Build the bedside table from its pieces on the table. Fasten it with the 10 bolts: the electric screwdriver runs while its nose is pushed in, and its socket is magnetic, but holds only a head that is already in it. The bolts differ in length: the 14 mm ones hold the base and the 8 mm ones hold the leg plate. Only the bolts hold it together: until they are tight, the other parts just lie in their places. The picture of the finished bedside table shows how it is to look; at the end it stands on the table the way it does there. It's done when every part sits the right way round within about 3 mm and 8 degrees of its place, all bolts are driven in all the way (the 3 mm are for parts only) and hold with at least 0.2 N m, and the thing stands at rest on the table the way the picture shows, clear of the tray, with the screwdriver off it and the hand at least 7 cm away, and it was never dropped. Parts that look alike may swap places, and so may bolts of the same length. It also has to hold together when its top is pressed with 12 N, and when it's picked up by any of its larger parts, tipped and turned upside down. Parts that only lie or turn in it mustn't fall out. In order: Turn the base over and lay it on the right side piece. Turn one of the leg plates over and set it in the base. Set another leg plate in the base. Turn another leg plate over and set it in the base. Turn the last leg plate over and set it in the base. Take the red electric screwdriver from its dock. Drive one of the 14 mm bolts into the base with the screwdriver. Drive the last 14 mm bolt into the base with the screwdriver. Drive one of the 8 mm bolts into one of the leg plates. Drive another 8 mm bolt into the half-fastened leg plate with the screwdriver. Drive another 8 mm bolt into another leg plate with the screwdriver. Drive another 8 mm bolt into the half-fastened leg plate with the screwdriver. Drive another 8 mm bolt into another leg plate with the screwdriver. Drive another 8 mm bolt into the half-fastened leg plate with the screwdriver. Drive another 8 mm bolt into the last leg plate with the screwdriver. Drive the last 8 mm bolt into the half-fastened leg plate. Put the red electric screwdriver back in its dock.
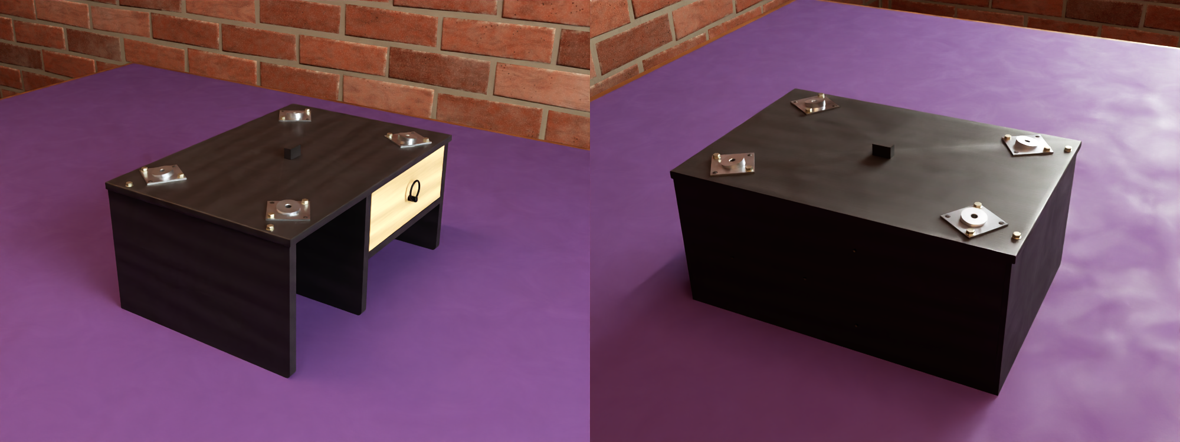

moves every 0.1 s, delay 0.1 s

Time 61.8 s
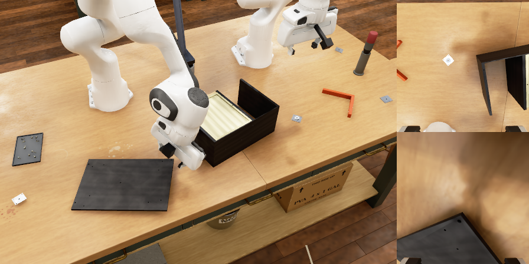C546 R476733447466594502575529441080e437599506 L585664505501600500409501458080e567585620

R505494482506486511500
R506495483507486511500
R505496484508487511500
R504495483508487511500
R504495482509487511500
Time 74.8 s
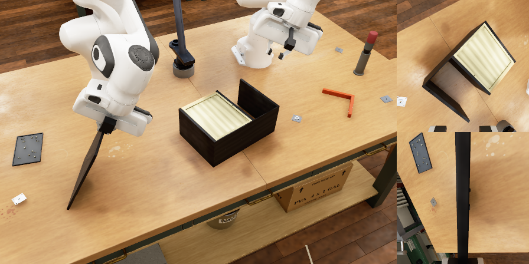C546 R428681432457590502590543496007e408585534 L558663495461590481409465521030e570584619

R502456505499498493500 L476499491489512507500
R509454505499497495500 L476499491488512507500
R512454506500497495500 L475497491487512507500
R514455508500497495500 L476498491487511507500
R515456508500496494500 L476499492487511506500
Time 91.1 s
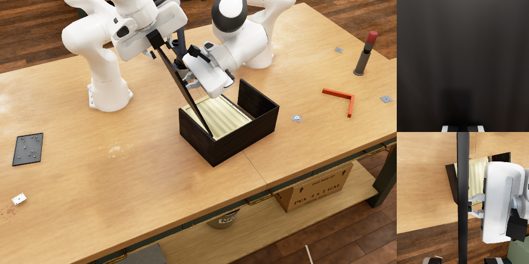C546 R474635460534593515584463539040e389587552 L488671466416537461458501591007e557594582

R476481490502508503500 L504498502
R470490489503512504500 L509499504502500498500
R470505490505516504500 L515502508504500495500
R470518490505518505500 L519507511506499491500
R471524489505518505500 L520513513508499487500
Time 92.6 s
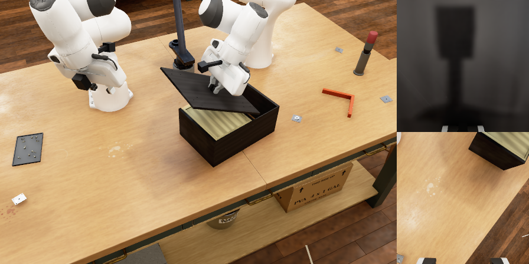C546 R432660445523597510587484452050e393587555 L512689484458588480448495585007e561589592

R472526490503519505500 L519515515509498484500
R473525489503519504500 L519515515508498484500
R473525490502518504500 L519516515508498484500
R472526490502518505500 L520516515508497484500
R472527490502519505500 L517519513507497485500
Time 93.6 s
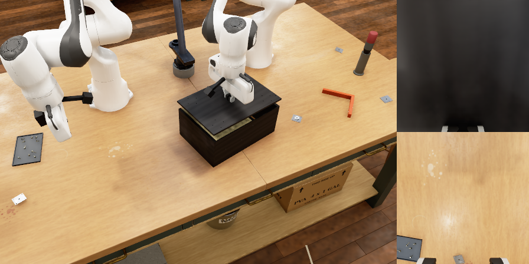C546 R401688434514599506534501406050e400585538 L527709495501600500441501581007e559592587

R471526490501518504500 L500503500
R472526489501519504500 L500501500
R472528490501519504500
R473528490500519504500
R474528490500519503500
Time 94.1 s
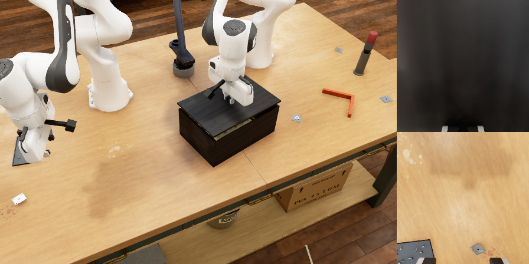C546 R387701429510599505503505400050e402586527 L527710495501600499441501581007e559592587

R474527490500519503500
R473527491500519503500
R472526490500519503500
R472526490500519503500
R474526489500519504500
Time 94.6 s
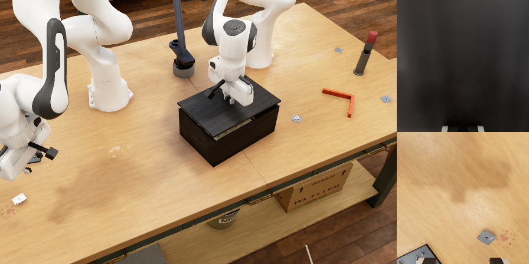C546 R373715424507600503468505405050e405591510 L527710495501600499441501581007e559592587

R474526490500519503500
R473526490499519503500
R471527490499519503500
R473530489499518503500
R476530492499515503500
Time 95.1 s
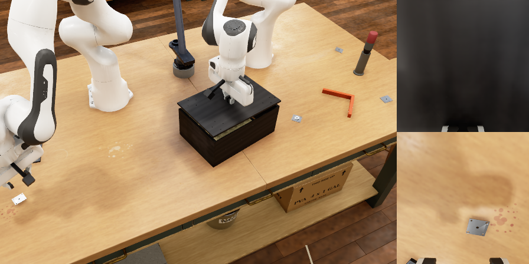C546 R357730418502600501435502424050e404602491 L527710495501600499441501581007e559592587

R483528495499510502500
R491521497499506501500
R497514499
R500506499
hold
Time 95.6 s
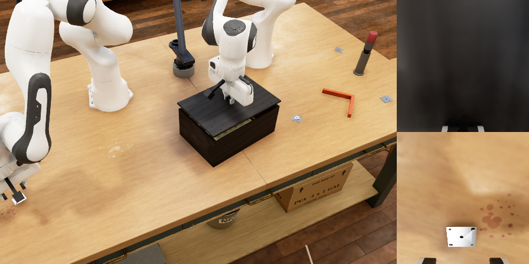C546 R353740416500600500427500432050e403609484 L527710495501600499441501581007e559592587

hold
hold
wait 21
L500502500
L500507499501499500500
L501512499
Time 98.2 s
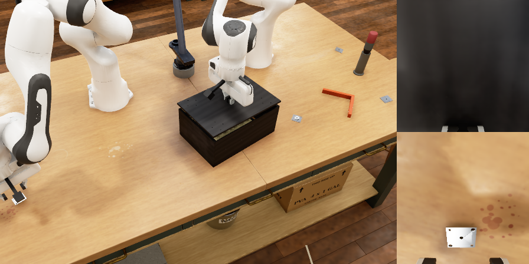C546 R353740416500600500427500432050e403609484 L527711495501600499441501581007e559592586

L501509500
hold
hold
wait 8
L500500500
L500501500
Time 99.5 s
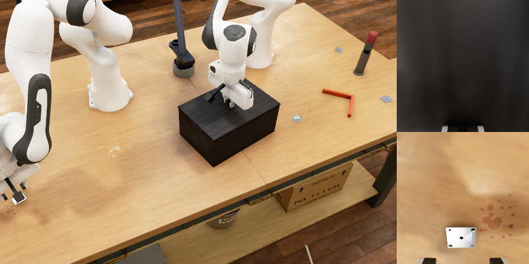C546 R353740416500600500427500432050e403609484 L528714495501600500440500580007e558593584

hold
L500501500
L500501500
hold
L500500500
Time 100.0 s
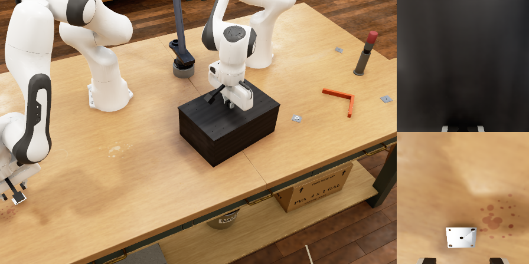C546 R353740416500600500427500432050e403609484 L528715495501600500440500580007e557593584

hold
L500500499
L501500499
L501500500500499500500
hold
L500501501
L500501501500498500500
L499501501
L498501501
hold
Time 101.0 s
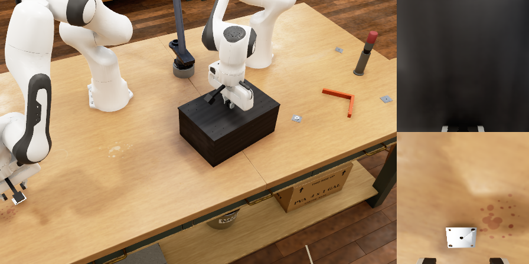C546 R353740416500600500427500432050e403609484 L528715495501600500439500579007e557593584

L498501500500500500500
L498501499500501500500
L499502499
L500502499500502500500
hold
L500502500500502500500
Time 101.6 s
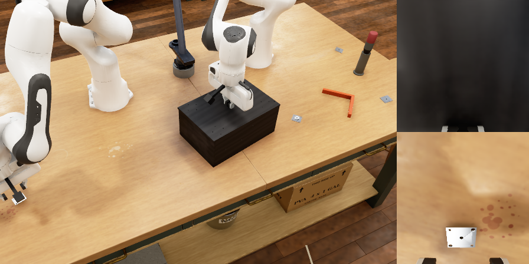C546 R353740416500600500427500432050e403609484 L528715495501600500440500580007e557593583

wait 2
L500503500500500500500
L500503500500499500500
hold
L500501500
hold
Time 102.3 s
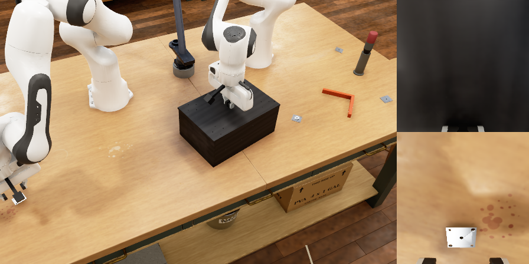C546 R353740416500600500427500432050e403609484 L528715495501600500440500580007e557593583

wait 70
L500500500500500500522
hold
hold
hold
hold
L500497500
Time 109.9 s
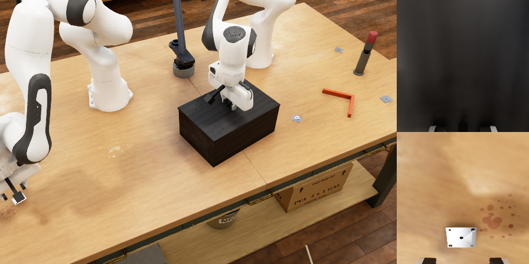C546 R353740416500600500427500432050e403609484 L528715495501600500440500580029e557593583

L500492500
L500484500499500501500
L500478500498501502500
L502475500496504507500
L504476501494506511500
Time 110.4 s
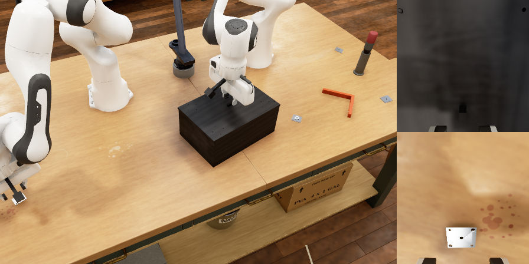C546 R353740416500600500427500432050e403609484 L528706495496600497442500582029e560591589

L505482500493507514500
L502488500492508515500
L503491500492507515500
L504490500491507514500
L504490500490507514500
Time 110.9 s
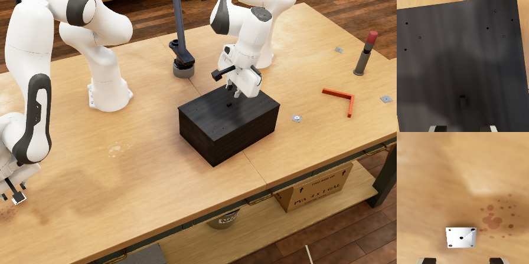C546 R353740416500600500427500432050e403609484 L530699495470594486454499589029e564588597

L503490500490507514500
L503491500490507513500
L504490500490506513500
L504490500489506514500
L505489500489506514500
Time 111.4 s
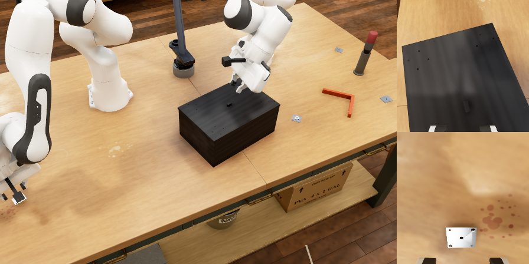C546 R353740416500600500427500432050e403609484 L531694495446580474465507593029e567586601

L505490501489506513500
L504489501488506513500
L504489500488505513500
L505489500488505513500
L505490500488505513500
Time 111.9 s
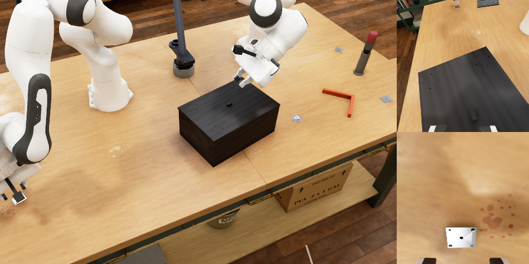C546 R353740416500600500427500432050e403609484 L533689495428561466471518594029e569586603

L506490500487504513500
L505490500487503513500
L505490500487503512500
L505489500487503512500
L505488501487503513500
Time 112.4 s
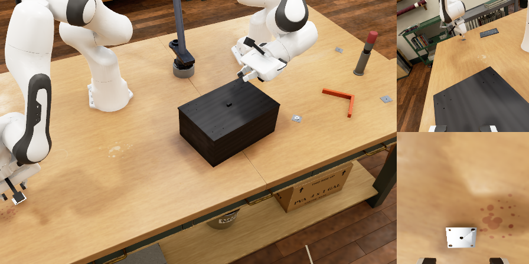C546 R353740416500600500427500432050e403609484 L536683495414532459471536589029e572586603

L505489501486502513500
L506490501487502512500
L505492501488502511500
L505493501490501509500
L503496501494500506500
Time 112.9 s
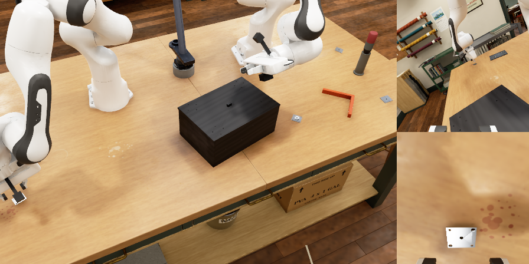C546 R353740416500600500427500432050e403609484 L538678496409506458466548581029e573587599

L501497501496501504500
hold
hold
hold
hold
hold
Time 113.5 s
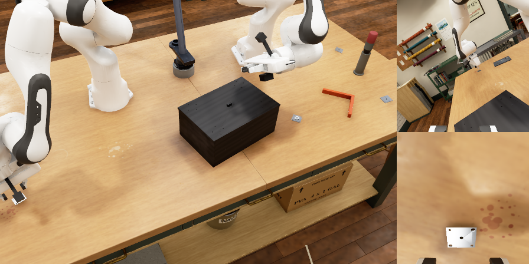C546 R353740416500600500427500432050e403609484 L539678496409500459464550579029e574588596

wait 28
R500502501e496500500
R499508502501500500500e490502499
R498514503501500501500e482504498
R500518502e477506498
R501516500499500500500e475505500
R502512499e478504501
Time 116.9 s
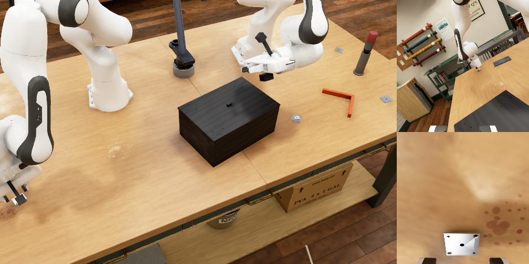C546 R352745417499600501427500432050e397611483 L539678496409500459464550579029e574588596

R501507499498500499500
hold
hold
hold
hold
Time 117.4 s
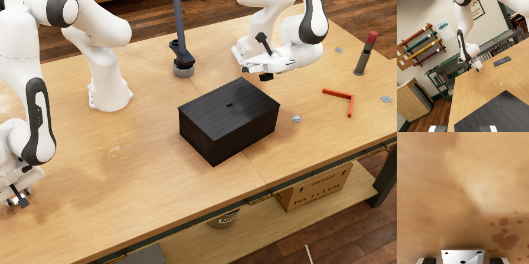C546 R353749417500600500427500432050e391612483 L539678496409500459464550579029e574588596

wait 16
R500501500
hold
R500502500
hold
R500501500
hold
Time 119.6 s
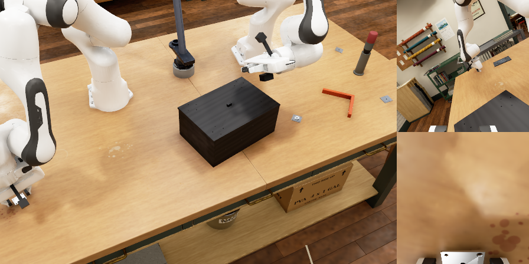C546 R353749417500600500427500432050e390612483 L539678496409500459464550579029e574588596

R500501500500500500492
hold
hold
R500499500500500500492
hold
R500500500500500500492
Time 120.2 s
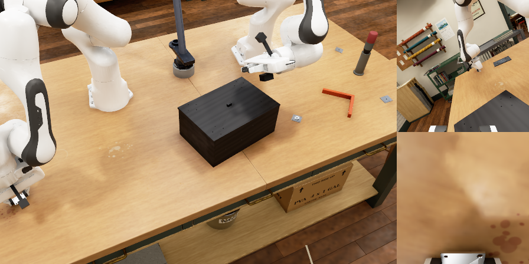C546 R353749417500600500427500432037e390612483 L539678496409500459464550579029e574588596

hold
hold
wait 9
R500498500
R500495500
R502490500
